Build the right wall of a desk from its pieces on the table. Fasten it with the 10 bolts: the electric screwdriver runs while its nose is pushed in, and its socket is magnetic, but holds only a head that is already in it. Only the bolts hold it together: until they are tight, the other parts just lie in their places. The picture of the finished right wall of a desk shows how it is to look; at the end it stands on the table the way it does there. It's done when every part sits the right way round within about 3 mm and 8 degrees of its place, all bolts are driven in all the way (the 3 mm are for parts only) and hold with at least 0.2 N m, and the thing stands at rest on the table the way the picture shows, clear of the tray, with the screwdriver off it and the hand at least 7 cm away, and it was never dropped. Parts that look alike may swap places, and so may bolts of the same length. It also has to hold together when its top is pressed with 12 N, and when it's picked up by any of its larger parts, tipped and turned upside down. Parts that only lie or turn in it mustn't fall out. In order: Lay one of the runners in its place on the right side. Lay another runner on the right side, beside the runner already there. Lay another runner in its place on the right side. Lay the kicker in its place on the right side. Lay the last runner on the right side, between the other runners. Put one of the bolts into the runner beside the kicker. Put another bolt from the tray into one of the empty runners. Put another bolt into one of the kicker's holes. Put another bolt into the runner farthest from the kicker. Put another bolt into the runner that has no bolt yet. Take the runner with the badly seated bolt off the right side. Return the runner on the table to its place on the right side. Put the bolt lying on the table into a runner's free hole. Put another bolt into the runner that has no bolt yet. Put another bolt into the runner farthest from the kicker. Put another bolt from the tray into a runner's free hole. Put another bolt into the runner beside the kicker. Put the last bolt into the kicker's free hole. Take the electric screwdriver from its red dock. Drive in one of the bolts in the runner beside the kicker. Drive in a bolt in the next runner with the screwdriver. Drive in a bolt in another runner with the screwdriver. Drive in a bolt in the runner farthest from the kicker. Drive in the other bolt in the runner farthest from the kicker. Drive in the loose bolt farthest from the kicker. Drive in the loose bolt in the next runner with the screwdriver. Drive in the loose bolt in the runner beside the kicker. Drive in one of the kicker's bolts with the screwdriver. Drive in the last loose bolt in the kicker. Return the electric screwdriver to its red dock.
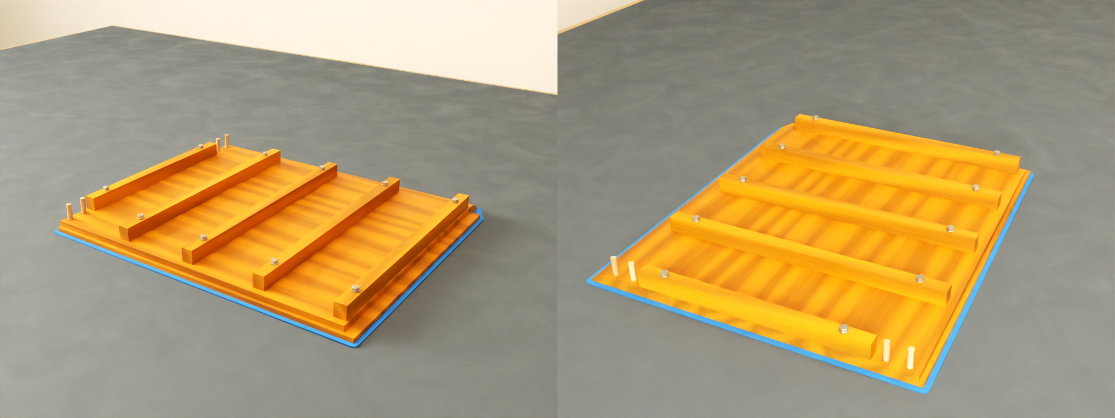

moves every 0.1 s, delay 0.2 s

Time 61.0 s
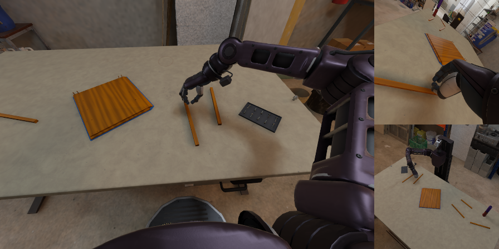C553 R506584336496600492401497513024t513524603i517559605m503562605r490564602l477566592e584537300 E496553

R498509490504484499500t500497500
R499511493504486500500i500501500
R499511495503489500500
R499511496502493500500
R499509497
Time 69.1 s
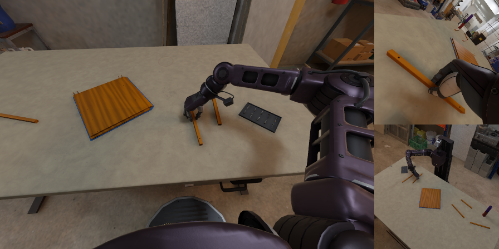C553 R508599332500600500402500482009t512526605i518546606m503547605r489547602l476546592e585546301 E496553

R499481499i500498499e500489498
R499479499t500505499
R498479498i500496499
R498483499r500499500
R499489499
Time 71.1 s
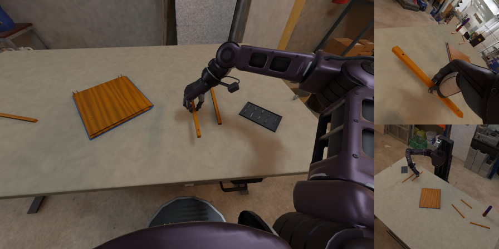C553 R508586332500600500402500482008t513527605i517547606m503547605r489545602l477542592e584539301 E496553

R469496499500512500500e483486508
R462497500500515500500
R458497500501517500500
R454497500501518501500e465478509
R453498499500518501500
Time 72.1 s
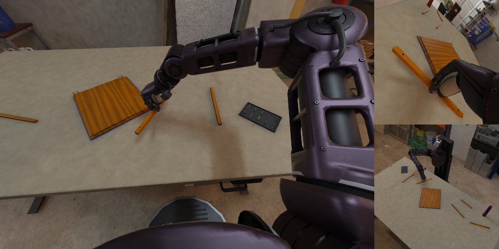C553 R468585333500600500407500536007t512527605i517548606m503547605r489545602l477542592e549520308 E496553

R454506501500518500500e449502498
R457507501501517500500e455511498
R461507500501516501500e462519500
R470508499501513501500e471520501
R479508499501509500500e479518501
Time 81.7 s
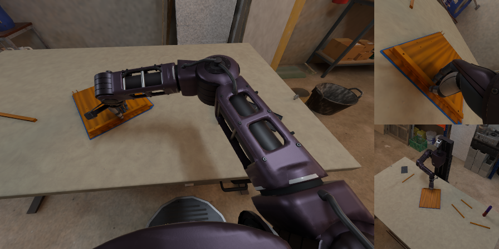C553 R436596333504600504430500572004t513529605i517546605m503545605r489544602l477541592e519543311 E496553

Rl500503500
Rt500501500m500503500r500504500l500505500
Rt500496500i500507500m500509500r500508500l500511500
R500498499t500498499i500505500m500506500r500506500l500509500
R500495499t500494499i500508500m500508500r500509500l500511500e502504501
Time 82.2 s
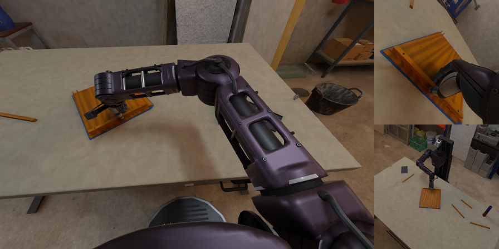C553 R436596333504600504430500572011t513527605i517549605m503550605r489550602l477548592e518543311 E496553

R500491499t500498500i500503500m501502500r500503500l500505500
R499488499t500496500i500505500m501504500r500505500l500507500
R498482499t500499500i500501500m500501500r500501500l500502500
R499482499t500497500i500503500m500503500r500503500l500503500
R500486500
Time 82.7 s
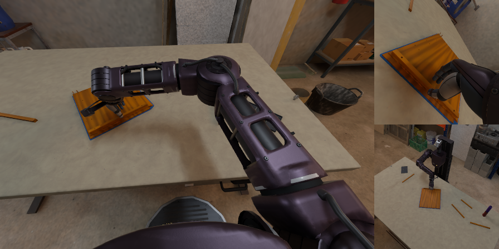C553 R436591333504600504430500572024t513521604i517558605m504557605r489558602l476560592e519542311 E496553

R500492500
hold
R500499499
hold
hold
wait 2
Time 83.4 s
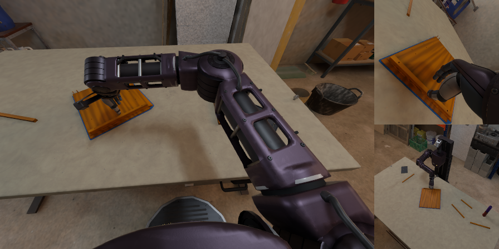C553 R436587333504600504430500572028t512519604i517559605m503559605r489560602l476561592e519540311 E496553

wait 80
R500499499
R500495499
R500487499
R500479500e500482501
R500474500e500472502
R499471499e500468502
R499470498e500468503
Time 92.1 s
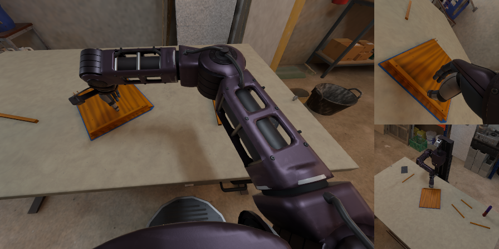C553 R436582333504600504430500572028t512519604i517559605m503559605r489560602l476561592e519537310 E496553

R500469499e500469504
R500472499e501472505
R500477499e501476505
R500485499e500483505
R500493500
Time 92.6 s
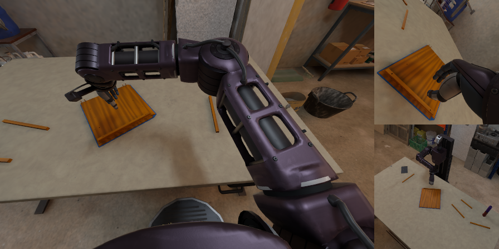C553 R436581333504600504430500572028t512519604i517559605m503559605r489560602l476561592e519536310 E496553

hold
hold
R499498499
hold
hold
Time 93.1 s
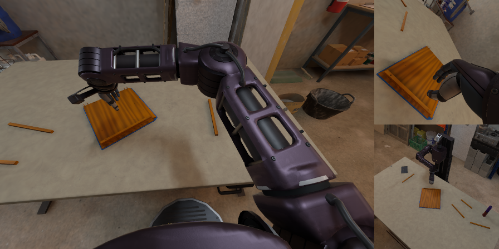C553 R436582333504600504430500572028t512519604i517559605m503559605r489560602l476561592e519537310 E496553

Rl500501500
R504500500500499500500
R509502501500498500500t500498500i500501500m500501500r500501500l500502500
R517505503500496500500
R525507506500494500500t500498500i500502500m500502500r500502500l500502500
R533508508500492501500t500498500i500502500m500502500r500502500l500502500
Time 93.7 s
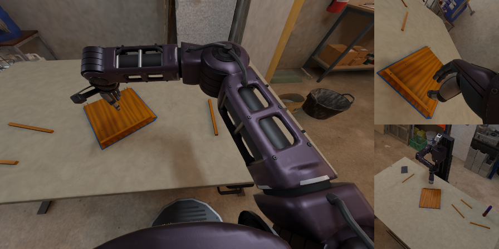C553 R440583334504600504428500569029t512518604i518560605m503560605r489560602l476562592e523537311 E496553

R539510509499491501500t500498500i500502500m500502500r500502500
R543511508499490500500t500498500i500502500m500502500r500502500l501502500e545508504
R544512507499490500500i500502500m500502500
R544511507499490500500
R543512509499489500500l500501500
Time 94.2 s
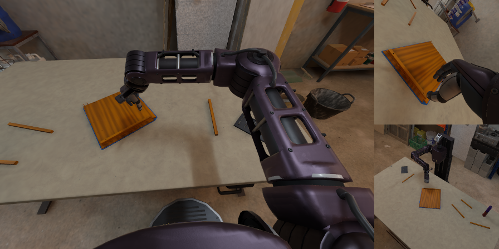C553 R458587338502600504418500558034t512516604i518562605m503563605r489563602l477565592e546542314 E496553

R543512509499489500500
R544511509499489500500e540509491
R545510509500489500500
R545511508500488500500
R545512509499488500500
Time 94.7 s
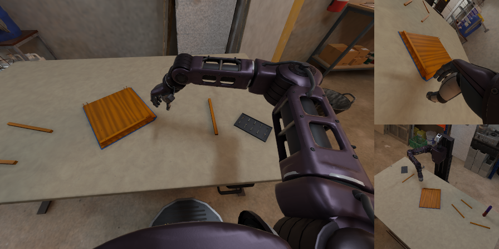C553 R482594343500600503408499540036t512516604i518564605m503564605r489563602l477566592e568549310 E496553

R545511510499489500500
R544511510499489500500
R544512510499489499500
R542511511500490499500
R541509512500490500500e511506492
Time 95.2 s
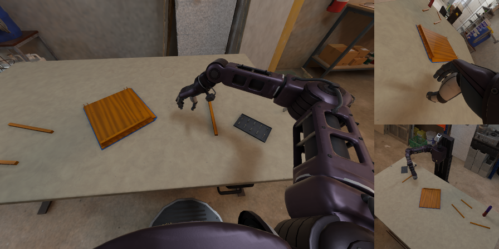C553 R509602349499600501402499518036t512516604i518564605m503564605r489563602l477566592e583557303 E496553

R539510510499490500500
R538513508499490499500
R531513506500492499500
R522510503500495499500
R513508501500497499500
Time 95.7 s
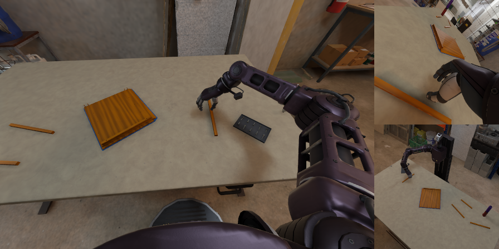C553 R529608353499600500400499502036t512516604i518564605m503564605r489563602l477566592e587562299 E496553

R505506500
R500504500
hold
hold
hold
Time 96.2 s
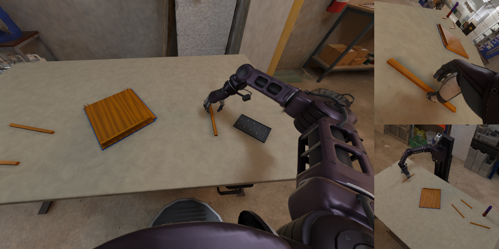C553 R534612354500600500400500498036t512516604i518564605m503564605r489563602l477566592e587564299 E496553

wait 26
R501500499
R506503499
R510506499
R512508499
R510509499500499500500
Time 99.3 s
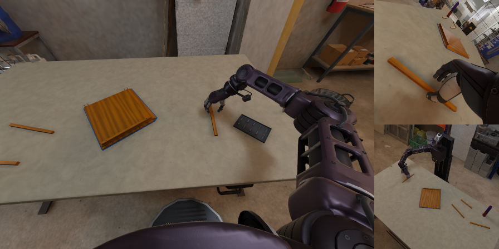C553 R536613354500600500400500498036t512516604i518564605m503564605r489563602l477566592e588564298 E496553

R505508499
R501507499500500500500
R499505500
R498503500
R497502499
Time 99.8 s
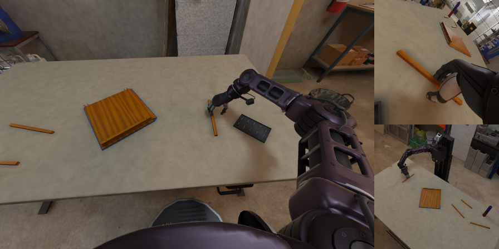C553 R539618354499600500400499497036t512516604i518564605m503564605r489563602l477566592e588566298 E496553

R496502499
R496503499
R495503499
R495504499i500503501m500502501
R496505499
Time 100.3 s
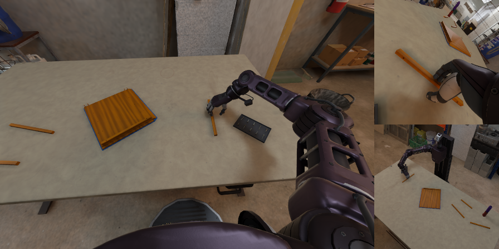C553 R537618355499600500400499497034t512516604i518563605m503562604r489563602l477566592e587567298 E496553

R497505499i500501500m500502502
R496503500i500499500
R494502499i500498499
R493502499t501503500i500497500m500498500r500495500l500495500
R492500498t501509499i500496500m500497499r500498500l500497500
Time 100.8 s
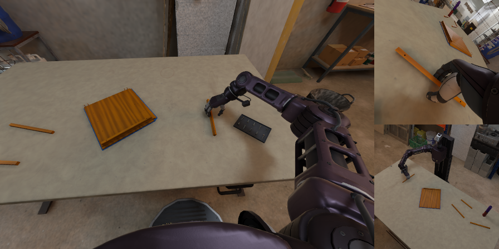C553 R535619354499600500400499497037t512516604i518565606m503565606r489564602l477566592e586568299 E496553

R491499498t501510498i500495499m500497498r500497500l500496500
R492499499t501510498i500495499m500496499
R495499499t500508498i500495499m500496499l500499500
Rt500507499i500496500
R499499499t499492502i500501501m500499501
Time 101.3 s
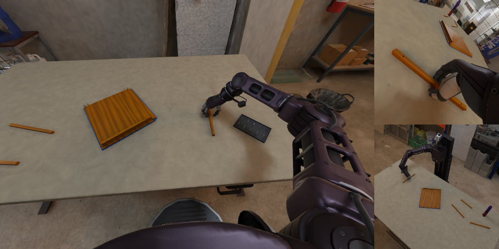C553 R532620354499600500400499497020t514527602i518558604m503560605r489560602l477561592e585568299 E496553

Rm500500501
hold
hold
hold
hold
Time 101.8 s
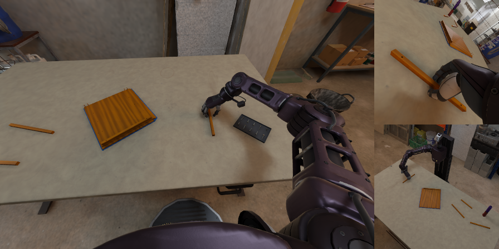C553 R532620354499600500400499497027t512520604i518559605m503559605r489560602l477561592e585568299 E496553

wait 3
R498499499
R497499499
R497500500
R497500500
hold
hold
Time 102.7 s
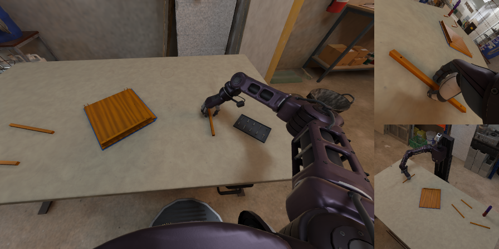C553 R531620354499600500400499497027t512520604i518559605m503559605r489560602l477561592e584568300 E496553

Rt500505500i500495500m500495500r500494500l500495500
hold
Rt500505500i500494500m500495500r500494500l500495500
Rt500504500i500494500m500495500r500494500l500495500
Rt500504500i500494500m500495500r500494500l500495500
Rt500504500i500494500m500495500r500494500l500495500
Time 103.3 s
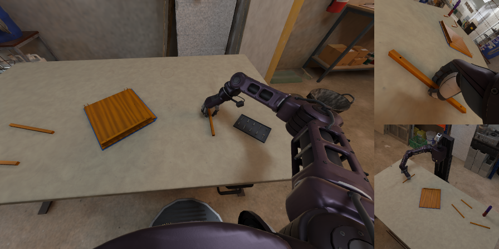C553 R530620354499600500400499497017t513524604i518553606m504554605r489554602l477556592e584568300 E496553

Rt500504500i500494500m500495500r500494500l500495500
Ri500496500m500495500r500494500l500495500
R500498499t500500499i500499500m500494500r501499499l500495500
R500496499t500503499i500497499m500499499r501497499l500493500
R499491500t500507498i500495498r501497499
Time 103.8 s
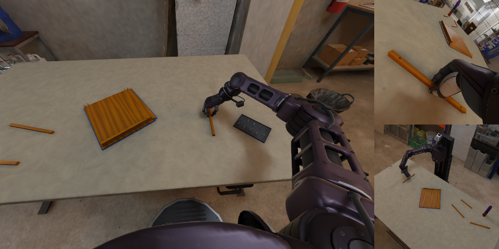C553 R531620354499600500400499497008t513526605i518547606m503547606r489546603l477548592e584568300 E496553

R499484500r500499500
R500479499i500496499m500499500
R500477498m500499500r500499499e504486500
R499480498
R499485499
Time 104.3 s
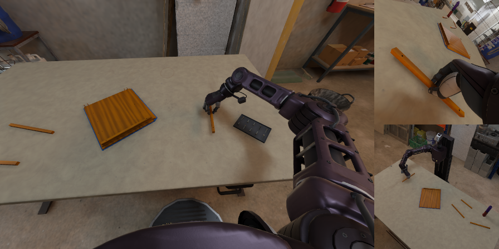C553 R531613354499600500400499497008t513527605i518547606m503547605r489546603l476542592e586564300 E496553

R499490499
hold
hold
hold
hold
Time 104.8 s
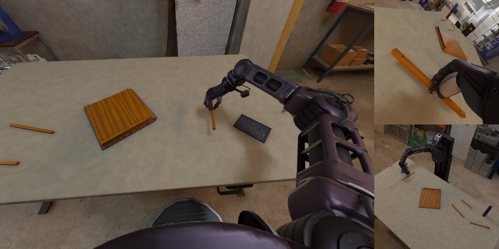C553 R531607354499600500400499497008t513527605i518547606m503547605r489545602l476542592e586562300 E496553

hold
R499499499
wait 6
Rm500499499
hold
Rt500506499
hold
hold
hold
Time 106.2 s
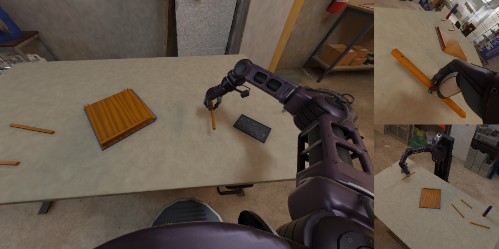C553 R531607354499600500400499497008t513526605i518547606m503546605r489545602l476542592e586562300 E496553

hold
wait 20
B500501500
B498506500
B495514500
B492524500
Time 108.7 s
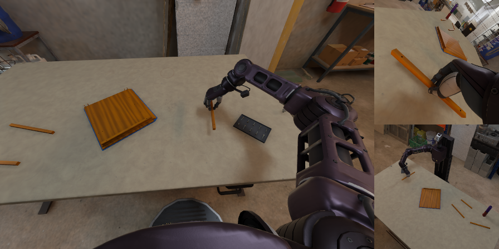C553 R530607354499600500400499497008t513526605i518547606m503546605r489545602l476542592e585562300 E496553

B490534500
B488542500
B485549500
B483555500
B481560499
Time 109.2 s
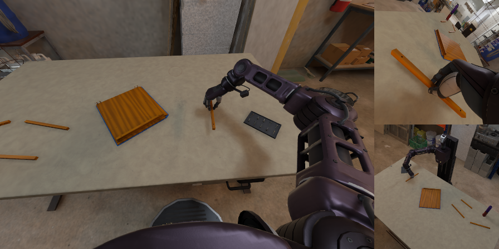C553 R530607354499600500400499497008t513526605i518547606m503546605r489545602l476542592e585561300 E496553

B480563499
B480566500
B480565500
B480564500
B481561500
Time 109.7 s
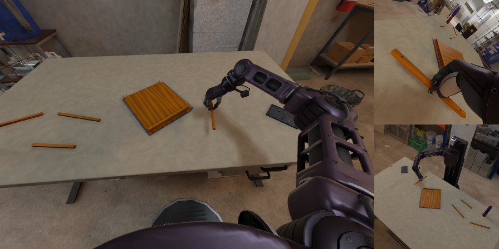C553 R531607354499600500400499497008t513526605i518547606m503546605r489545602l476542592e590562301 E496553

B483557500
B485550500
B486544500
Rt499507498 B489536500
B492528500
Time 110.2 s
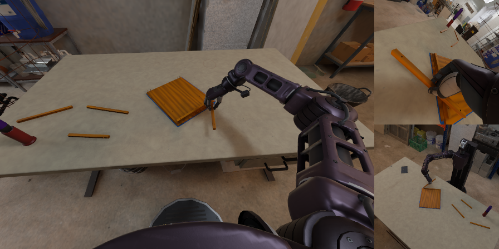C553 R531607354499600500400499497008t513526605i518547606m503546605r489545602l476542592e587562300 E496553

B494519500
hold
Rr500499500
hold
hold
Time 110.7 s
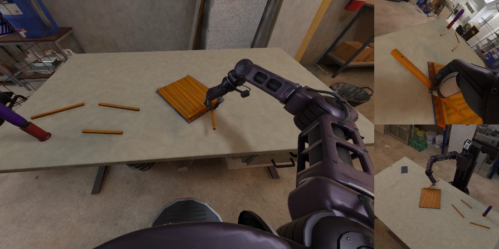C553 R531607354499600500400499497008t512527605i518547606m503547605r489545602l476542592e586562300 E496553

hold
Rt500506498
hold
hold
hold
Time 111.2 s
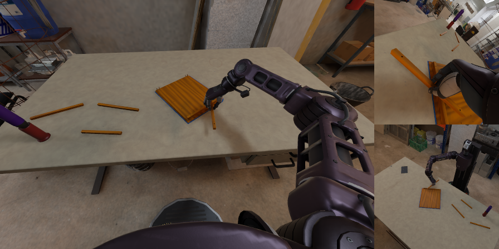C553 R531607354499600500400499497008t512527605i518547606m503547605r489545603l476542592e586562300 E496553

hold
Rr500498499
hold
R499500500500501500500
R498500501500503500500
R497500504500507500500
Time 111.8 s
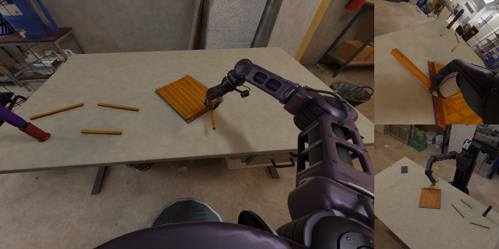C553 R531607354499600500400499498008t513527605i518547606m503547605r489545602l476542592e586562300 E496553

R495499506500510500500
R493500509501513500500
R492501511501516500500
R490501515500518500500
R488501518500519500500
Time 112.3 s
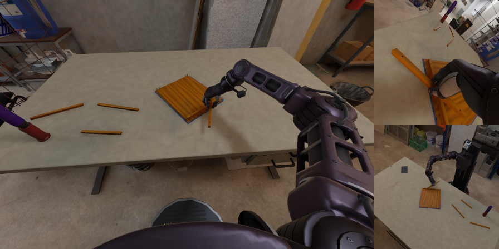C553 R528608358499600500401499515008t513527605i518547606m503547605r489545602l477542592e586562300 E496553

R486501520500518499500i499495498
R485500522501518499500
R485500523501518500500m500500501
R485501523501518500500i500496499e482494511
R485502522501517500500
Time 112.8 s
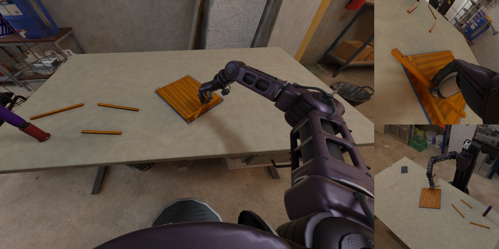C553 R522609369500600500412500547008t512526605i518546606m503546605r489545602l476542592e578561305 E496553

R485503520501516500500m500499499
R487505517500514500500
R491506513500510499500
R494506508501506499500
R496505504501503500500
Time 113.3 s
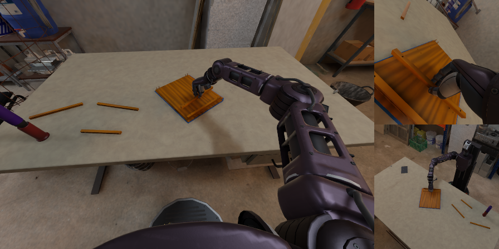C553 R515610380499600499429500571008t513526605i518546606m503546605r489545602l476542592e568559310 E496553

R498503501
hold
hold
hold
hold
hold
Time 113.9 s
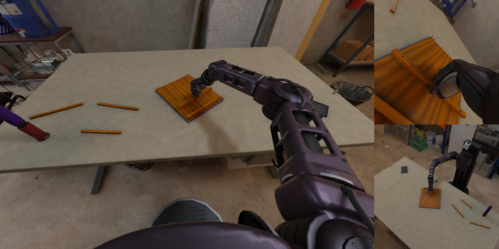C553 R514612382500600500432500574008t513526605i518546606m503546605r489545602l477542592e566559310 E496553

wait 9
R499501499r501499500
R499503498
R499505498
R499505498
R498504498500499499500
R498503498
R499503499
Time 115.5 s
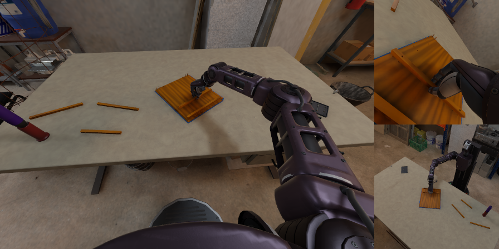C553 R514614382500600500432500573008t513526605i518546606m503547605r490545603l477542592e566561310 E496553

R499502499
hold
hold
hold
hold
